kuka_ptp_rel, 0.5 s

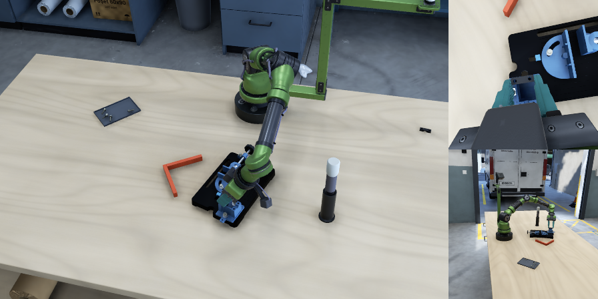R joints -32 56 -36 66 -25 92 85, 500 17 86, -15 -48 -87, -95 30 1, 36. Camera 1487 334 1287, -68 -22 -70, -26 97 -5

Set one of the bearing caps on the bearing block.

PTP_REL {A1 -0.30, A2 1.13, A3 -0.17, A4 0.11, A5 0.42, A6 -1.15, A7 1.74}
GRIP(0.0)
